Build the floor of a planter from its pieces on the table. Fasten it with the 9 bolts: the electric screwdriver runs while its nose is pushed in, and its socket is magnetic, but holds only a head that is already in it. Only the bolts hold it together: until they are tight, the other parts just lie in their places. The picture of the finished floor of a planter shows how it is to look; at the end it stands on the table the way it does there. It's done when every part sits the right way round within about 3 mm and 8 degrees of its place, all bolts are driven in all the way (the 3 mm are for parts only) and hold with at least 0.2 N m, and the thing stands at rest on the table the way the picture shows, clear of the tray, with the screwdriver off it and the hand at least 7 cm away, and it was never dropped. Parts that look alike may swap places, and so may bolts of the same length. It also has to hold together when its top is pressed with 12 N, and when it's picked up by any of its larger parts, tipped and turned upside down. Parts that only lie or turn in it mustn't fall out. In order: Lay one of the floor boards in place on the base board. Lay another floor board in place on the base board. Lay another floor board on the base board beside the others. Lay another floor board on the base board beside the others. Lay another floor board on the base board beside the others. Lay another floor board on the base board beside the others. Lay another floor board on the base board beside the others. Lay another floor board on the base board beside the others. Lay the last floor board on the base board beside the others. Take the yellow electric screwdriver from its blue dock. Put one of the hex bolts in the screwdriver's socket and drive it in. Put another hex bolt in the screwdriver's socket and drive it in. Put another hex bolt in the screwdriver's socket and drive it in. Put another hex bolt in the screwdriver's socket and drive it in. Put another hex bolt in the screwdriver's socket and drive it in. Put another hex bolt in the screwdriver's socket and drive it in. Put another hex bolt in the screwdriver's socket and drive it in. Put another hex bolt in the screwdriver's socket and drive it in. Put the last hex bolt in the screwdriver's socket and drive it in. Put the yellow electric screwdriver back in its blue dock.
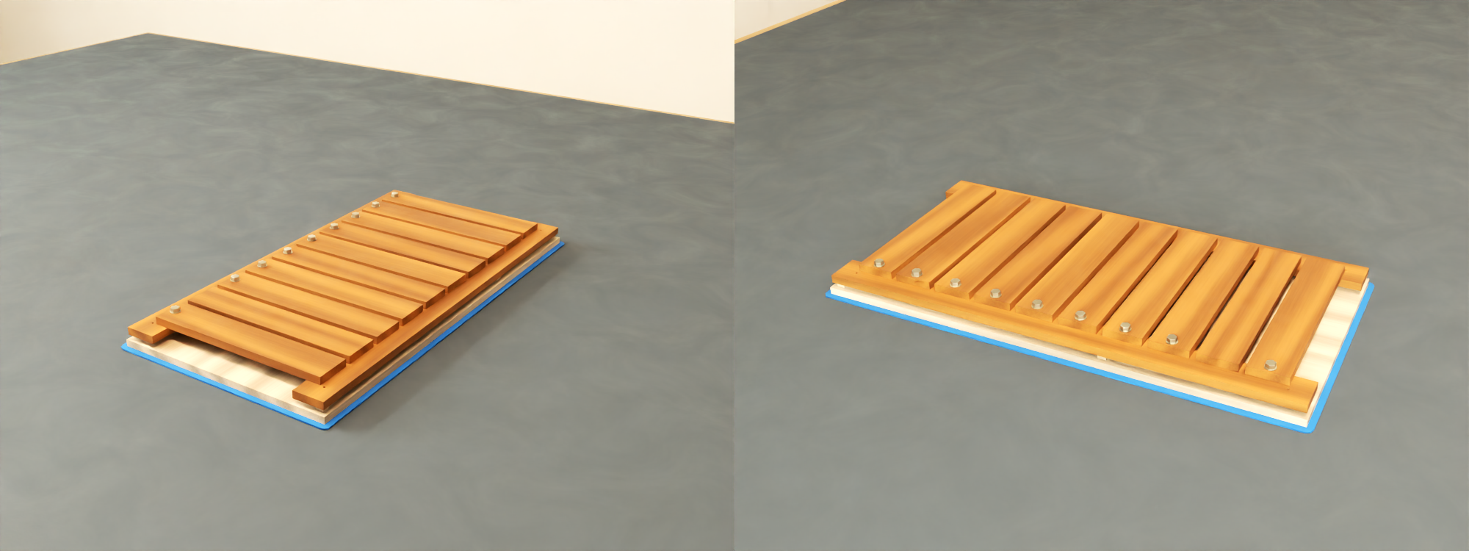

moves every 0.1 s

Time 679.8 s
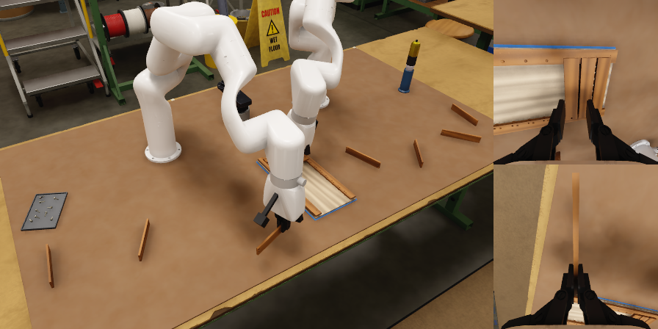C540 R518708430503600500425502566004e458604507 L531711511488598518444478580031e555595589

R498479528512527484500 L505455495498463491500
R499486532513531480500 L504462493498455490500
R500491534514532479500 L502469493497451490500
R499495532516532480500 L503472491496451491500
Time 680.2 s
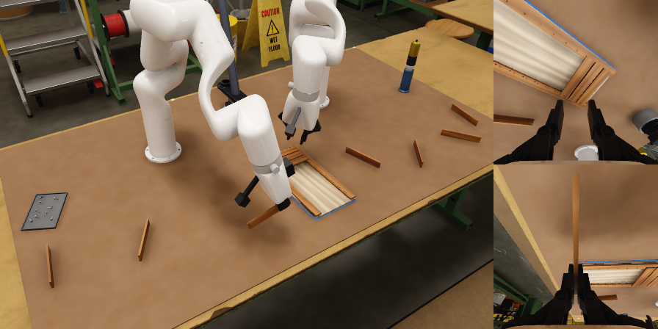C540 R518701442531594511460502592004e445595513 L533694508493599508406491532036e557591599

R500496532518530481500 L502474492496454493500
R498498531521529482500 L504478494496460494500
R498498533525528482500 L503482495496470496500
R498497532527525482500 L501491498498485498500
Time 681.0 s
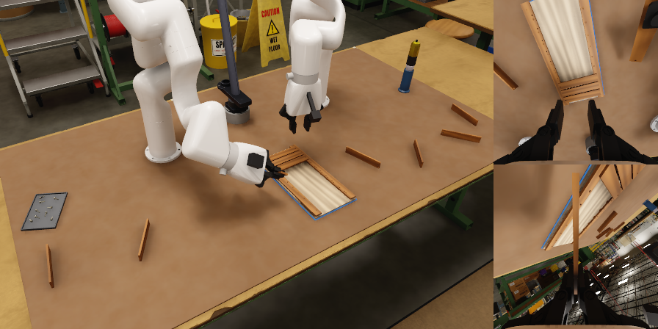C540 R516698470582551524518436575004e432590519 L534684506500600500404499471036e558590604

R500496532536513485500
R501496531537509485500
R504496533538507485500
R511494533536505486500
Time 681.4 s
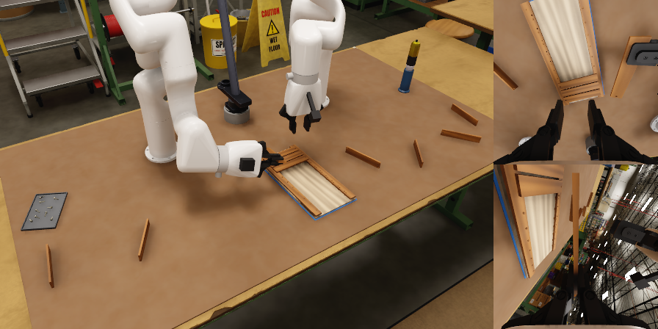C540 R517696483594519528511405529004e436592514 L534684506500600500404500472036e558590604

R521493531529503488500e526511485
R530493524517501492500
R533495516508501497500
R534495511503500499500
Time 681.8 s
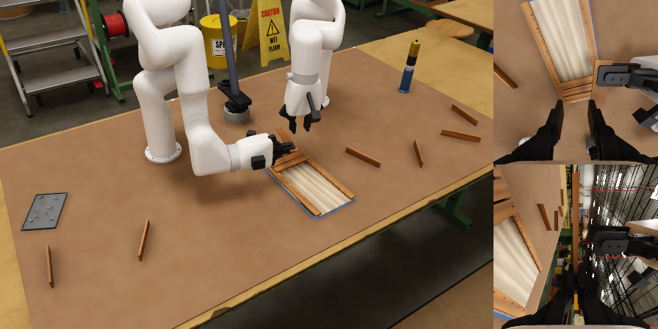C540 R528693493596500528500400501004e444596511 L534684506500600500404500472036e558590604

R526497508
R514499505
R503500501
hold
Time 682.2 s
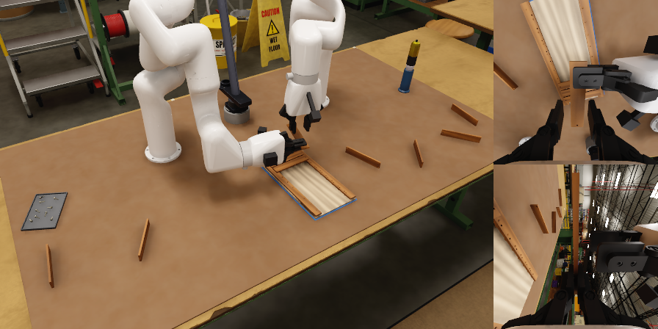C540 R535693495596500528500400500004e446596512 L534684506500600500404500472036e558590604

hold
R500500500
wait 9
L500501500
L499506501
L498510501499500500500
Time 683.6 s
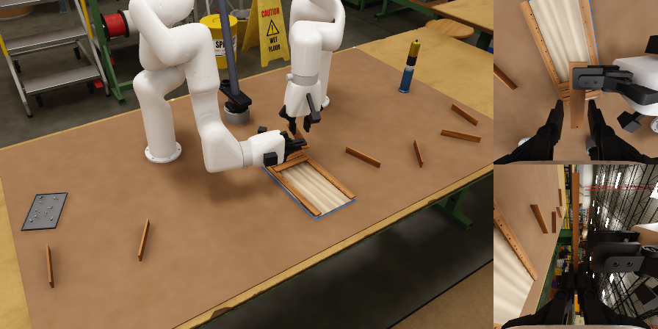C540 R535693495596500528500400500004e446596512 L534685506500600500404499472036e558590604

L498511501
L498508500
L499508501
L499505500
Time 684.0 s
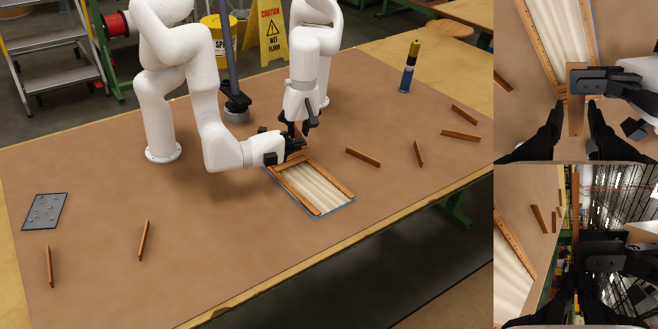C540 R535693495596500528500400500004e446596512 L533690506500600499404499472036e557590603

L500502499
hold
hold
L500500500500501500482
hold
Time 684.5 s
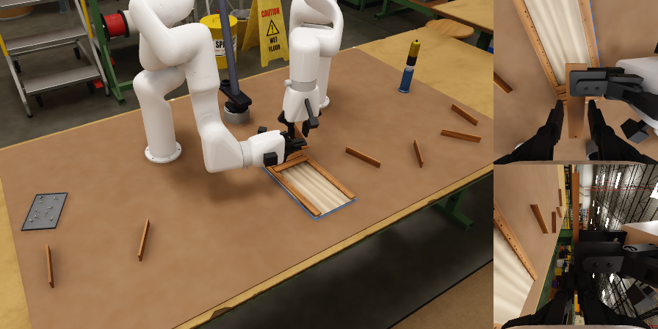C540 R535693495596500528500400500004e446596512 L533690506500600499404499472036e557590603

L500500500500500500500
hold
hold
hold
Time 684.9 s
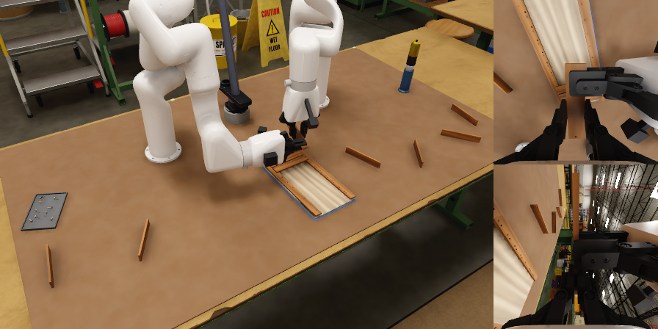C540 R535693495596500528500400500004e446596512 L533690506500600499404499472024e557590603

hold
L500500500500500500493
L500500500500500500504
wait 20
R500500500500500500516
hold
hold
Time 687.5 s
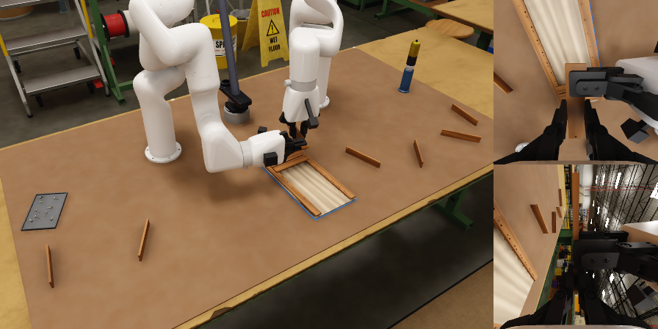C540 R535693495596500528500400500011e446596512 L533690506500600499404499472024e557590603

hold
hold
hold
R494500498
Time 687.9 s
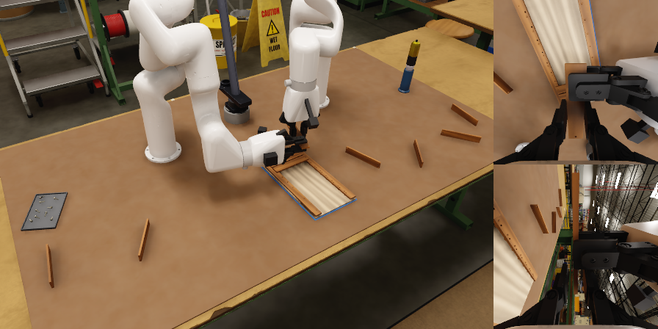C540 R535693495596500528500400500022e446596512 L533690506500600499404499472024e557590603

R482501495
R468501490498500500506
R459501486495500501500
R457503479487499503500 L500504500501507501500
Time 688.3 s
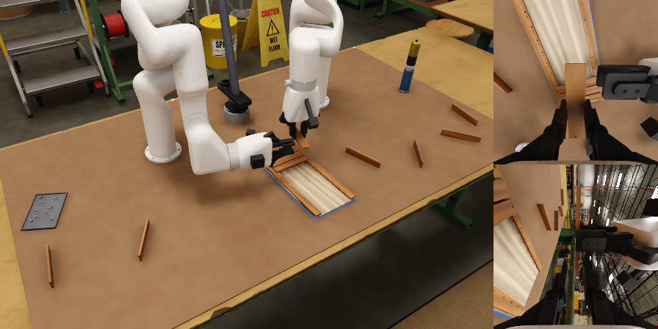C540 R523693492596502528501400503023e441594511 L533690506500600499404499472024e557590603

R460506473474497506500 L500512500503521502500
R465509468463495508500 L501522499505534504500
R471510467458492510500 L501527499505543506500
R472511465457489511500 L502530498505548508500
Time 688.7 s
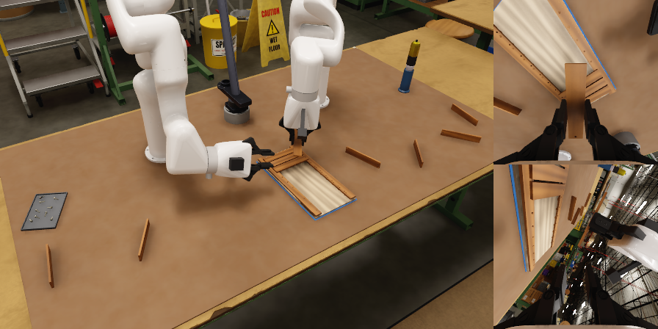C540 R508697480593524528508413548028e432591515 L534698505495600506401495515024e556592597

R472509466458484511500 L501533498505550510500
R472509469461480511500 L501531496503546510500
R470507466461476511500 L502531498502542510500e496512474
R469507468463474512500 L502529499501532509500
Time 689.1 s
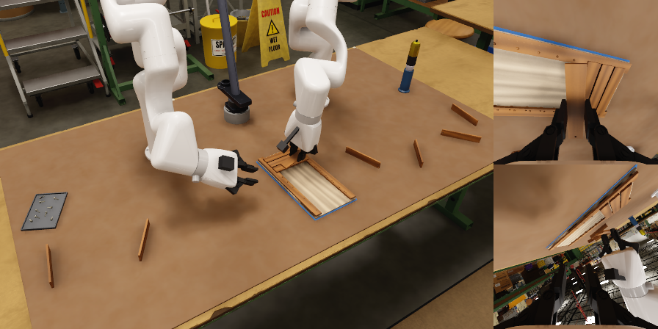C540 R496700466580553529498455589028e428590518 L534711504489598517435480573024e555597585

R469508470465473512500 L502525499501517505500
R468509473466472512500 L501517499
R465508474467470512500 L500509500
R463507476468469512500 L500502500
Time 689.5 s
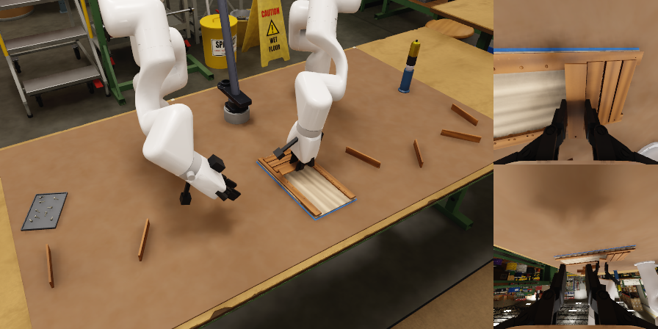C540 R482704454558578524463499593028e426590519 L534719504487597519448477582024e554600580

R462507478469468513500
R461508480471466514500
R462508481475464515500
R461508482479463517500
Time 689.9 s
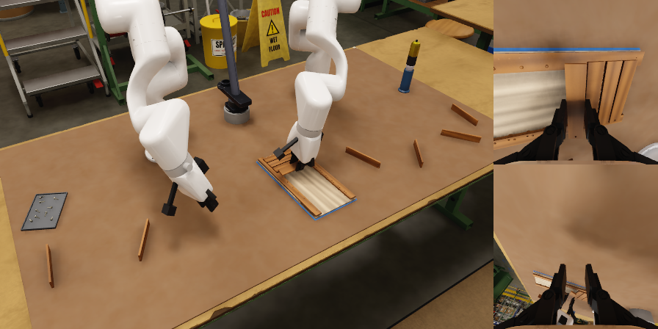C540 R466707445534593511423521560028e423589522 L534719504487597519447477582024e554600580

R461508483483462518500
R463507483486462519500
R467506484490466518500
R476505488494475513500
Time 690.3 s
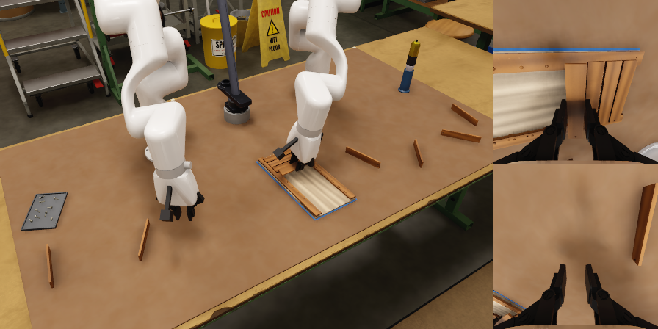C540 R452710439509600503401509515028e424589521 L534719504488597519447477582024e554599580

R488503493497487507500
hold
hold
hold
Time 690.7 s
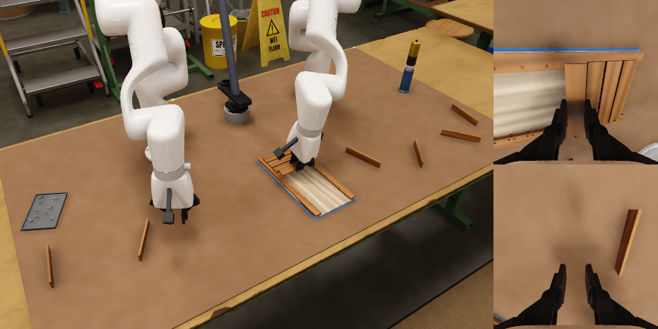C540 R448711437500600499400500497028e424589520 L534719504488597519447477582024e554599580

hold
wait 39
R497500501 L500501500
R486501503 L500505502
R473503505 L500509504499501501500
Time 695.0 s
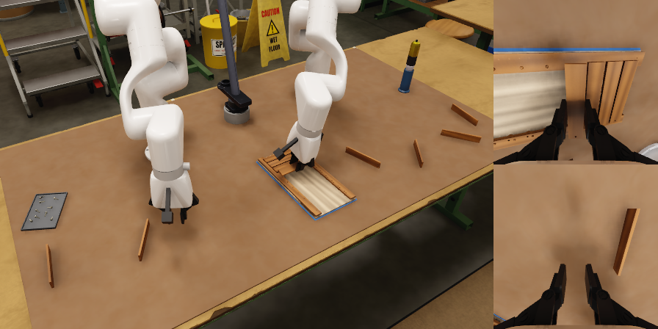C540 R446711437500600499400500497028e423589521 L534720504488597519447477582024e554600579

R461505508 L500510503
R458508511 L500507500
R459512510500501500500
R467516507 L500502501500500500514
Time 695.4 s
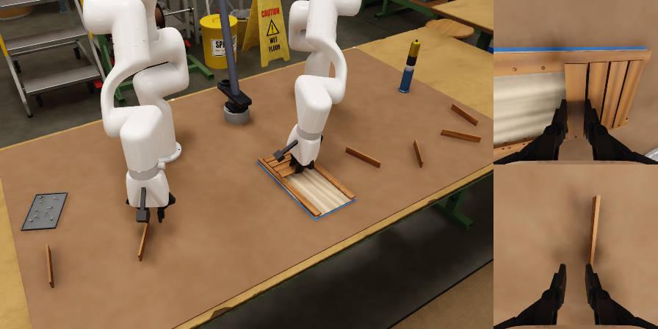C540 R429714441500600499400500498028e419589523 L534722505487597518448478583024e554600579

R482521502 L500502501500500500507
R492524500501500500490
R499522499
R499516498
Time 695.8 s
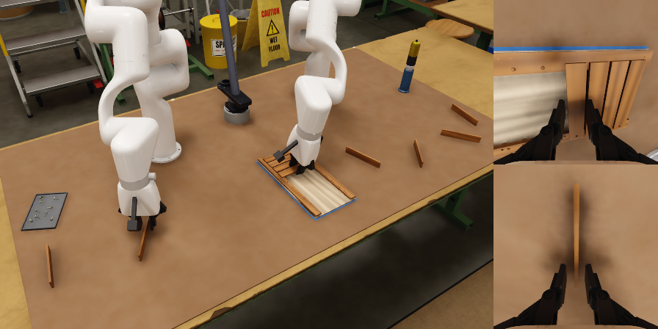C540 R424723441500600500400500498024e424590516 L534723505487598518448478583031e554600579

R501509500499500501500
hold
R501500500
R500500500500500500482
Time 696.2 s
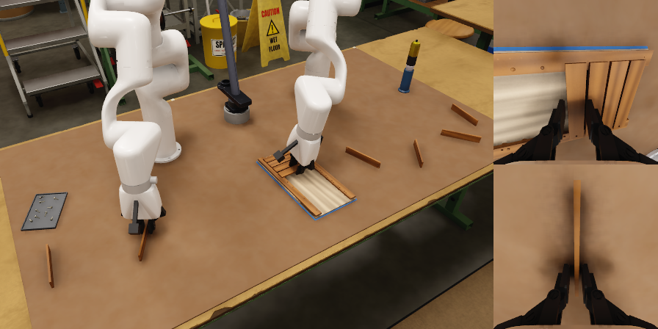C540 R424725441500600500400500498018e425591514 L534723505487598518448478583031e554600579

hold
hold
hold
hold
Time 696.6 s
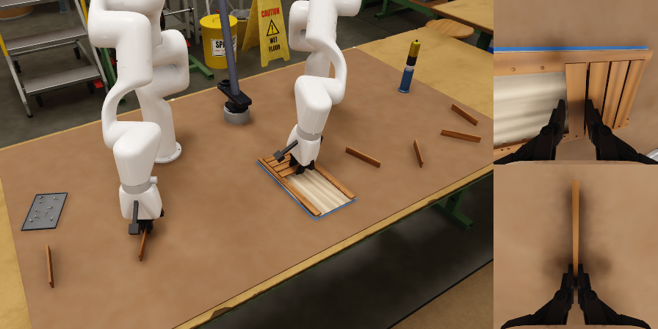C540 R424725441500600500400500498005e425591514 L534723505487598518448478583031e554600579

hold
L499498500
L499492500
L500487500
